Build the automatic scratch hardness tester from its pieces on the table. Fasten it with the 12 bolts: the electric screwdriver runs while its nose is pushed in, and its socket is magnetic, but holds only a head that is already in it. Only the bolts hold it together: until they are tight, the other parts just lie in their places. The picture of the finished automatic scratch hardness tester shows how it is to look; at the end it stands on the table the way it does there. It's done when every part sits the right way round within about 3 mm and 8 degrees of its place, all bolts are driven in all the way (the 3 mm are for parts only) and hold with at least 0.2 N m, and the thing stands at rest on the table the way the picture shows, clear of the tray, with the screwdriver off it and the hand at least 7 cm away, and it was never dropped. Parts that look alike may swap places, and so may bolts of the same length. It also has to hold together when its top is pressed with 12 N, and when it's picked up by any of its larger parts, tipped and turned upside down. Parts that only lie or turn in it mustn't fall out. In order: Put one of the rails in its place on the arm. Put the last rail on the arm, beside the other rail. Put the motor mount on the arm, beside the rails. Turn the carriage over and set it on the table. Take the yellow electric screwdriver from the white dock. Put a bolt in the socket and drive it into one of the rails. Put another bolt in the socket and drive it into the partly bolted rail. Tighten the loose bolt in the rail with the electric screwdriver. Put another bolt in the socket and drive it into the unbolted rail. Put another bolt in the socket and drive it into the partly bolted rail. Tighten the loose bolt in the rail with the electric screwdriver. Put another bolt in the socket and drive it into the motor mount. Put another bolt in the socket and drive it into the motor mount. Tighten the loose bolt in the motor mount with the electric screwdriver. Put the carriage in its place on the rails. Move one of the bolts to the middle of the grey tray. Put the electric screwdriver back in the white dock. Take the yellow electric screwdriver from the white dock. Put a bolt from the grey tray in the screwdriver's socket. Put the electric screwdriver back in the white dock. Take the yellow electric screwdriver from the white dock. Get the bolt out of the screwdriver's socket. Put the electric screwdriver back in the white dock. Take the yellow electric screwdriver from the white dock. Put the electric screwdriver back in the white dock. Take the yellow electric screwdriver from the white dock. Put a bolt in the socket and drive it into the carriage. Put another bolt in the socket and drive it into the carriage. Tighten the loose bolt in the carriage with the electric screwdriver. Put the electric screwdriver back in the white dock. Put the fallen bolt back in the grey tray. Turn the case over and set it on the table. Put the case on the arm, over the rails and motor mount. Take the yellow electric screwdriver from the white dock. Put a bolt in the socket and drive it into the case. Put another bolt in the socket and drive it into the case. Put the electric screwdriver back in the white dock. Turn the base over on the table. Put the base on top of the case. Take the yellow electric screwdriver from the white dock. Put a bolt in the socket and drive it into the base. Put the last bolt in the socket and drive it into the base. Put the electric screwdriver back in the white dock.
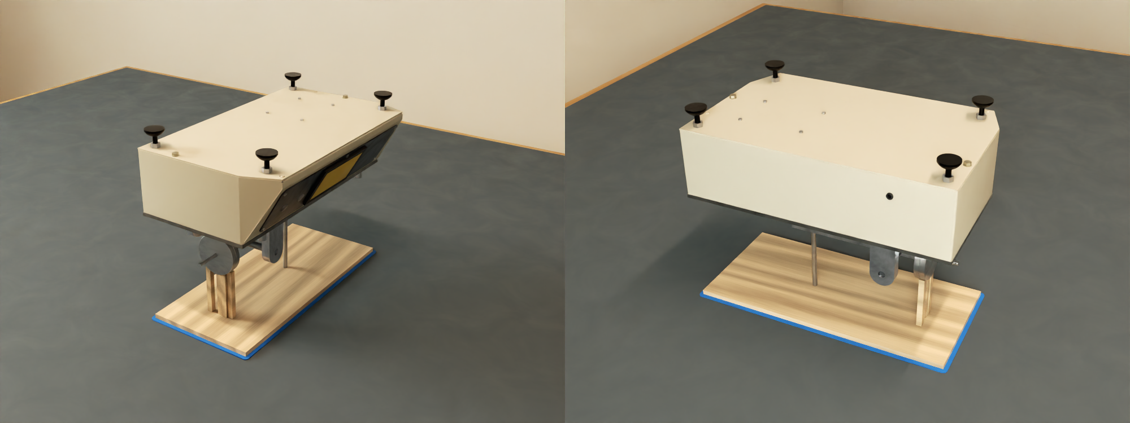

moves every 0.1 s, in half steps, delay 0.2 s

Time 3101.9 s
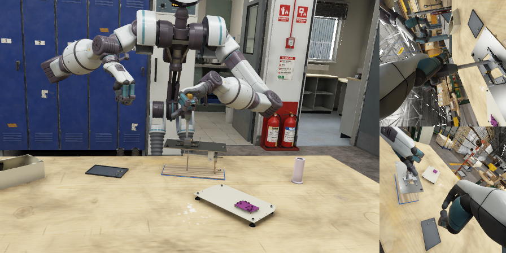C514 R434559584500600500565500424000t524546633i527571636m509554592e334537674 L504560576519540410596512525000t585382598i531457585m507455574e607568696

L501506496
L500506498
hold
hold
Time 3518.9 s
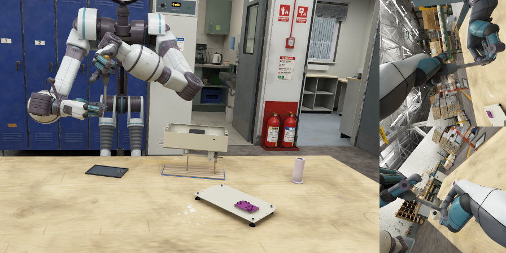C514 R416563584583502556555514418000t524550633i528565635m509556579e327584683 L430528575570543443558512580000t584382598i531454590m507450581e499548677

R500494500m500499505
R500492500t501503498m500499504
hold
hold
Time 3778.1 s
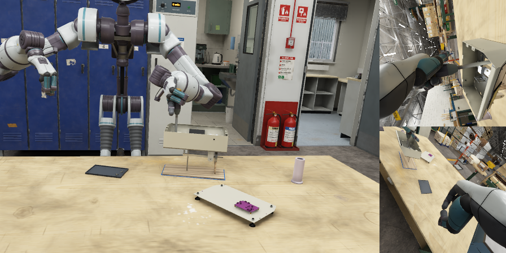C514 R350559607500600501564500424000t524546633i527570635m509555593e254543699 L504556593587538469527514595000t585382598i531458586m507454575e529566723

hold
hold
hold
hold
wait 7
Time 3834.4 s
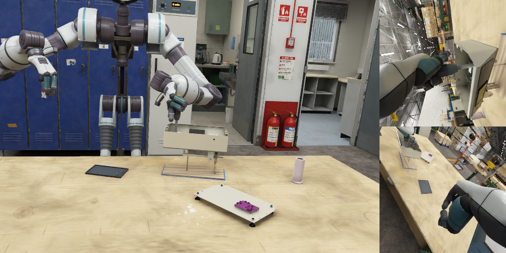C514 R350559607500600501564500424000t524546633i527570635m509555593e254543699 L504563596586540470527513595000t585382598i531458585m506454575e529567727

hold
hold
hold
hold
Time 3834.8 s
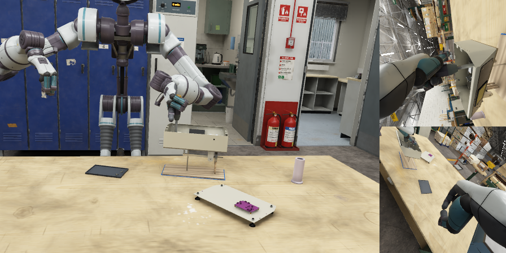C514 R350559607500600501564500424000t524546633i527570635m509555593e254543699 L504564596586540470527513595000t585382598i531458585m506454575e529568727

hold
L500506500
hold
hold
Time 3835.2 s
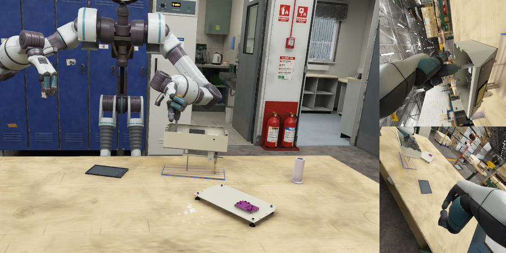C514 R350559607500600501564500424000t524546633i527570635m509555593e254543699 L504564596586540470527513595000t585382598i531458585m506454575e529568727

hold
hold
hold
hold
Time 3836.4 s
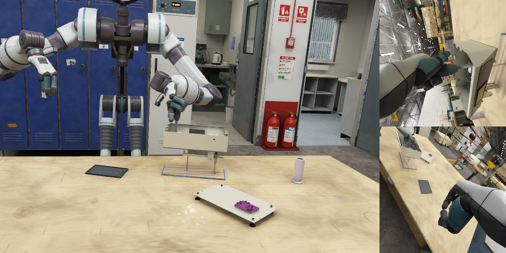C514 R350559607500600501564500424000t524546633i527570635m509555593e254543699 L504564596586540470527513595000t585382598i531458586m506454575e529568728

hold
hold
hold
hold
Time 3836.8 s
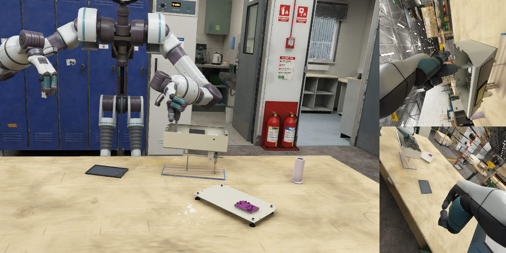C514 R350559607500600501564500424000t524546633i527570635m509555593e254543699 L504564596586540470527513595000t585382598i531458586m506454575e529568728

hold
hold
hold
hold
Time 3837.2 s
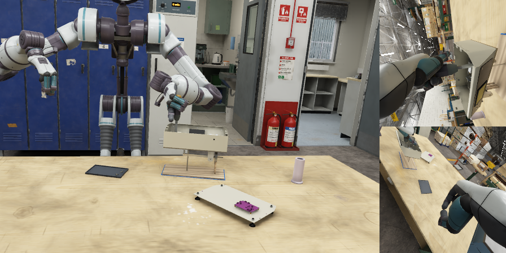C514 R350559607500600501564500424000t524546633i527570635m509555593e254543699 L504564596586540470527513595000t585382598i531458586m506454575e529568728

hold
hold
hold
hold
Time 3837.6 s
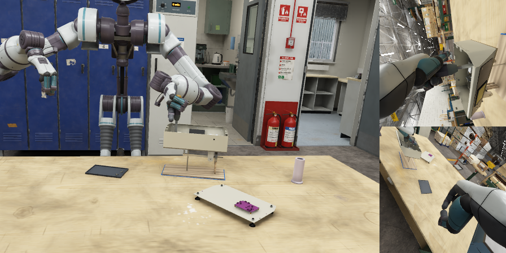C514 R350559607500600501564500424000t524546633i527570635m509555593e254543699 L504564596586540470527513595000t585382598i531458586m506454575e529568728

L500508498498500498500
L500510498
hold
hold
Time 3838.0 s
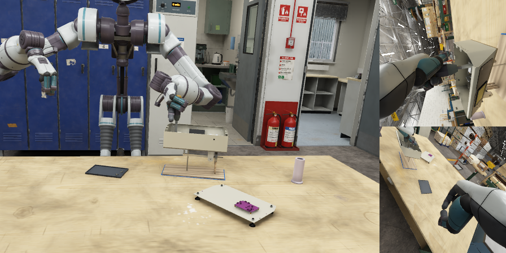C514 R350559607500600501564500424000t524546633i527570635m509555593e254543699 L504564596586540470527514595000t585382598i531458585m506454575e529568728

L501508496
hold
hold
Li500499495
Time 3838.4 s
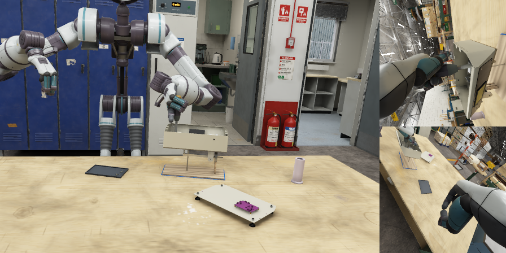C514 R350559608500600501564500424000t524546633i527570635m509555593e254543699 L504564596586540470527514595000t585382598i531458585m506454575e529568728

L500508498
hold
hold
Li501499495m501496495
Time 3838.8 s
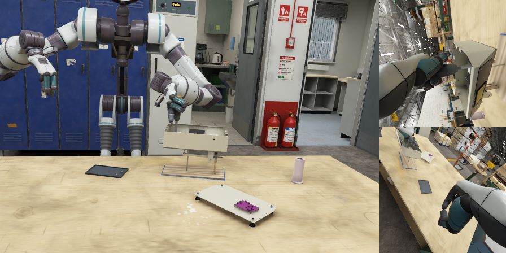C514 R350559608500600501564500424000t524546633i527570635m509555593e254543699 L504565596586540470527513595000t585382598i531458585m506454575e529568728

Lm501496495
Li501500494
hold
hold
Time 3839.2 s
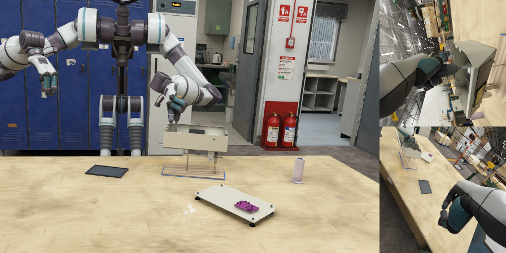C514 R350559608500600501564500424000t524546633i527570635m509555593e254543699 L504565596586540470527514595000t585382598i531458585m506454574e529568728

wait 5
L500504500
L500500498500500498500
L500498498
L500498498500500500500
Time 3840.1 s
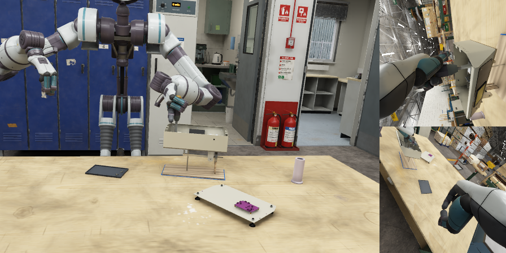C514 R350559608500600501564500424000t524546633i527570635m509555593e254543699 L504564596586540469527514595000t585382598i531458585m507454574e529568728

hold
L500500500
L500500500
hold
hold
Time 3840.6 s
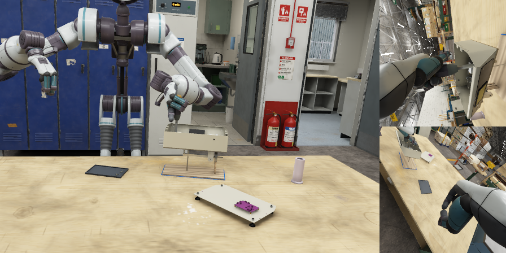C514 R350559607500600501564500424000t524546633i527570635m509555593e254543699 L504564596586541470527513595000t585382598i531458585m507454574e529568727

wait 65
L500500500
L500496500
L500490500
L500478500
L500462500e507486485
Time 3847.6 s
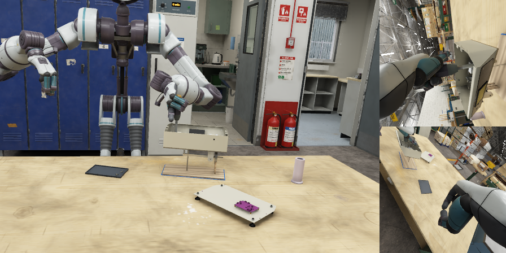C514 R350559607500600501564500424000t524546633i527570635m509555593e254543699 L504564596586540470527513595000t585382598i531459585m507455574e529568727

L502448500
L505436495
L506424487
L512426480
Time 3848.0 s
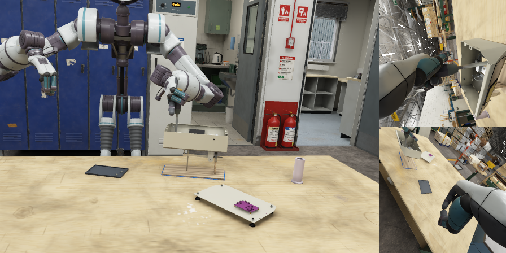C514 R350559607500600501564500424000t524546633i527570635m509555593e254543699 L504555596586540469528514595000t585382598i531459585m507455574e530565725

L518434469e503470460
L528452454
L537472442
L542488434
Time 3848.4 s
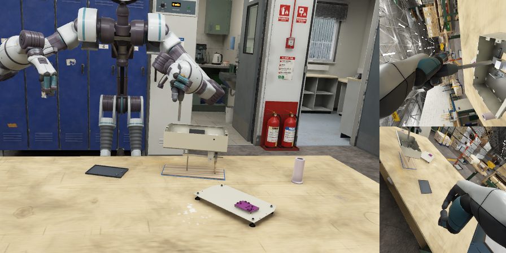C514 R350559607500600501564500424000t524546633i527570635m509555593e254543699 L507540590587540470527513595000t585382598i531459585m507455574e531560718

L543496432
L537496442
L528496458e501482482
L517496475
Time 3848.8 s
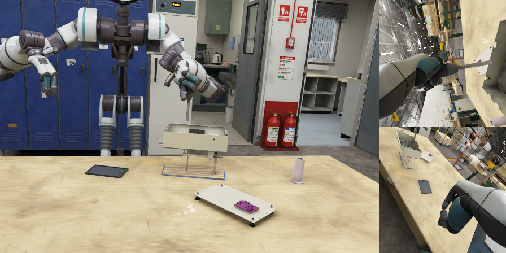C514 R350559607500600501564500424000t524546633i527570635m509555593e254543699 L516538576587540470527513596000t585382598i531459585m507455574e530556711

hold
hold
hold
hold
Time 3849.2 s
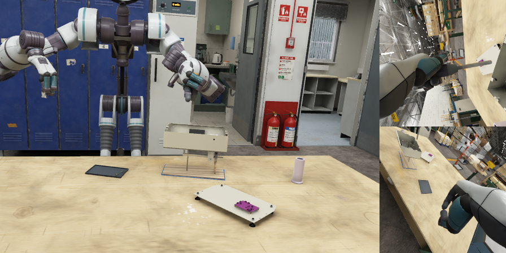C514 R350559607500600501564500424000t524546633i527570635m509555593e254543699 L519538572587540470527513595000t585382598i531459585m507455574e530554708

L500498500
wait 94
L508498501502498502500
L524498504502496502500
L548498504500494500500
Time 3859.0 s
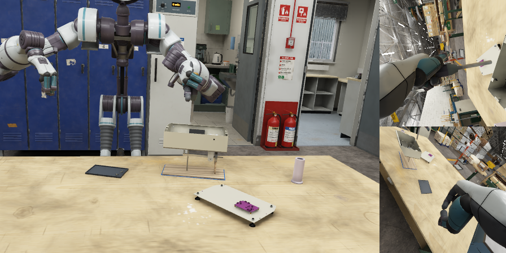C514 R350559607500600501564500424000t524546633i527570635m509555593e254543699 L519537572586540470527513595000t585382598i531459585m507455574e530554708

L574500507500490500500
L594500509500486502500
L602500510500486502500
L604502506500486500500e529480519
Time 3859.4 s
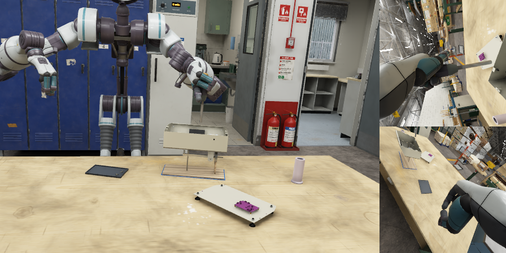C514 R350559607500600501564500424000t524546633i527570635m509555593e254543699 L532537573588540475521513597000t585382598i531459585m507455574e532552710

L605504504500486500500
L605508504500486502500
L603512506500488502500
L603518506500488500500
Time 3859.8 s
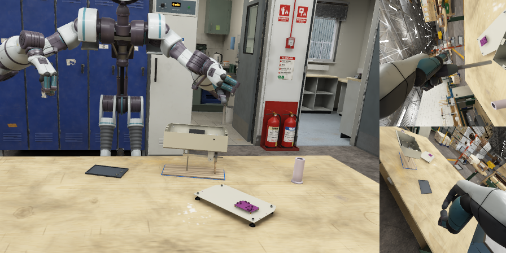C514 R350559607500600501564500424000t524546633i527570635m509555593e254543699 L554538575590540485511513599000t585382598i531459585m507455574e538549714

L603524506500486500500
L603528504500486500500e511488504
L603528504500488502500
L603528506500488502500
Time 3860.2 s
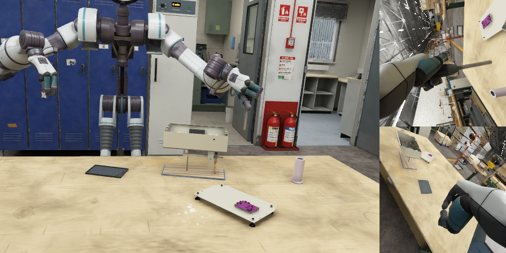C514 R350559607500600501564500424000t524546633i527570635m509555593e254543699 L576543576591540494501513599000t585382598i531459585m507455574e540547716

L601526506500488500500
L599528505500488500500
L599530505500488500500
L599530505500488502500
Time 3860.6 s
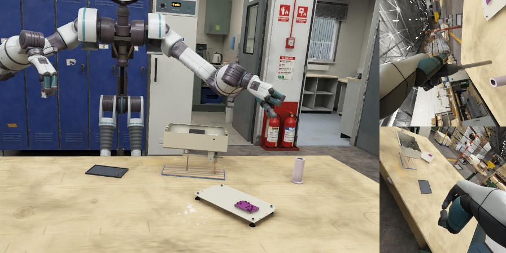C514 R350559607500600501564500424000t524546633i527570635m509555593e254543699 L598549578592540503491513599000t585382598i531459585m507455574e541545715

L599528505500488502500e496478475
L592528506498488500500
L584528505498490500500
L562530503500492502500
